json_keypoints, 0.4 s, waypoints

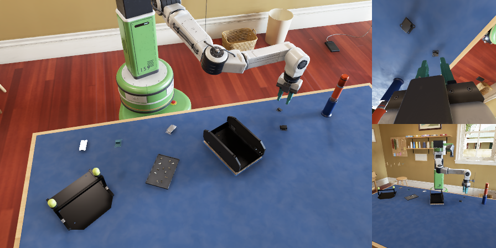R 839 339 840, 0 0 -100, -91 -43 0, 32. Base. Camera 1489 -558 1819, -57 33 -75, 49 87 0
{"arm": {"points": [838.4, 339.1, 960.5, 862.3, 349.6, 840.5, 815.1, 327.4, 840.5]}, "base": [0.0, 0.0, 0.000]}

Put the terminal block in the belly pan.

{"arm": {"points": [833.1, 340.9, 900.5, 858.2, 345.9, 780.4, 807.4, 334.4, 780.6]}}
